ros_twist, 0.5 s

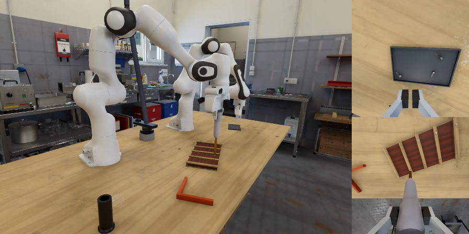R 507 -43 245, 2 0 -100, 0 100 0, 34. L 369 641 75, 2 -14 -99, -38 91 -14, 6. Camera 904 -931 464, -57 79 -23, 81 59 2

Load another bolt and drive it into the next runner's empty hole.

right_twist: {linear: {x: 0.000, y: 0.000, z: 0.000}, angular: {x: 0.00, y: 0.00, z: 0.00}}
right_gripper: {position: 0.025}
left_twist: {linear: {x: -0.016, y: 0.073, z: -0.067}, angular: {x: 0.23, y: 0.01, z: -0.24}}
left_gripper: {position: 0.008}
